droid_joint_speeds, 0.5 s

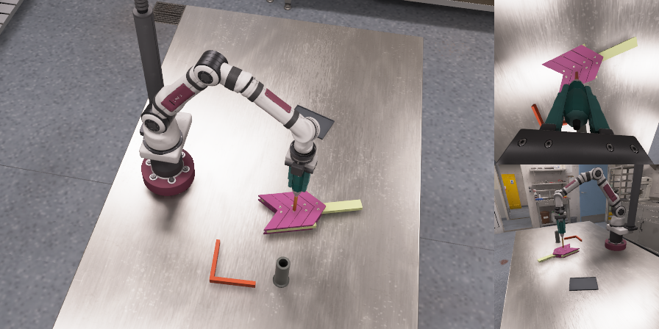R joints 11 29 92 -19 69 72, 421 -80 174, 0 -1 -100, 98 -19 0, 30. Camera 445 -1022 1514, -11 59 -80, 98 19 1

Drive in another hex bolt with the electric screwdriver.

[0.00, 0.01, 0.03, 0.01, -0.04, 0.01, 1.00]
